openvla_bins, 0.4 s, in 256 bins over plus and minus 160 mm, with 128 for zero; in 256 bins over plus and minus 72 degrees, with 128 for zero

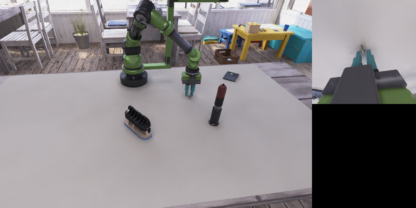R 184 -59 1069, -1 80 60, -100 -1 -1, 18. Camera 604, 1 -80 -60

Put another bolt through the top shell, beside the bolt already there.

129 128 128 128 128 128 50
